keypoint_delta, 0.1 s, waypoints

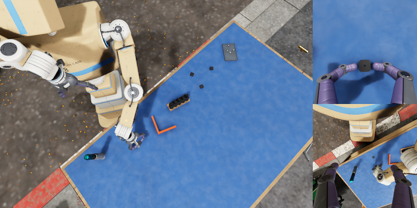R -377 668 255, 0 100 0, 98 0 20, 126, tips 0 -74 146, 0 74 147. L -171 1133 50, 25 94 -24, -69 0 -73, 33, tips 0 25 130, 0 -25 131. Base. Camera 1136, -5 96 28, 100 5 0

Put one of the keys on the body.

R500500500 L500502501508499507491500490t500495500i500508500
